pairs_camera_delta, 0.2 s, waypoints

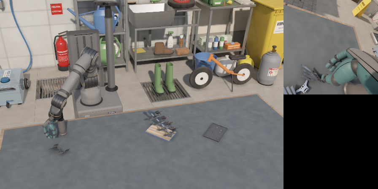R -482 226 1585, 21 95 25, -89 8 44, 16, tips 13 25 104, 18 54 105, 4 54 105. Base. Camera 1843, 1 -86 -52

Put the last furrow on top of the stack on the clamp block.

position x=+2 y=+5 z=+2 thumb thumb_x=+0 thumb_y=+0 thumb_z=+0 index index_x=+0 index_y=+0 index_z=+0 middle middle_x=+0 middle_y=+0 middle_z=+0
